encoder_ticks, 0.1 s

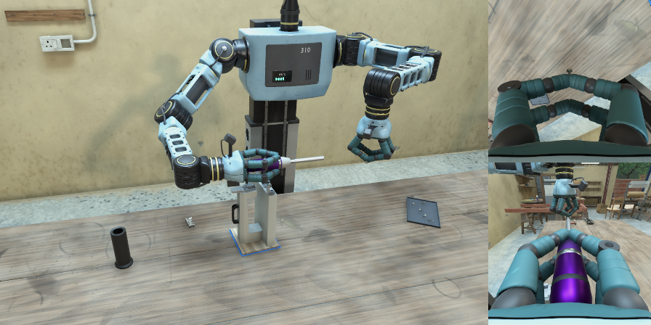R joints 35 45 -32 70 143 -81 -3, 520 -183 268, 3 100 1, 100 -3 0, 0, tips 20 -6 129, 19 5 131, -19 10 130, -19 -11 130. L joints 90 28 -89 86 -90 91 -75, 510 93 237, 0 0 -100, -69 -73 0, 0, tips 19 4 108, 19 -5 108, -19 -4 107, -19 4 107. Torso joints 724. Base. Camera 1327 -441 709, -87 19 -46, 22 98 0
2442,2555,1680,2850,3674,1121,2019,0,20,-6,129,19,5,131,-19,10,130,-19,-11,130,3072,2363,1038,3032,1024,3087,1200,0,19,4,108,19,-5,108,-19,-4,107,-19,4,107,724,0,0,2048

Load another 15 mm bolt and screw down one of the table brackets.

2441,2556,1680,2851,3675,1122,2019,0,19,1,126,19,-10,123,-19,-2,124,-19,3,124,3083,2316,1045,2999,1030,3099,1083,0,19,-3,103,19,7,98,-19,5,100,-19,-5,100,724,0,0,2048
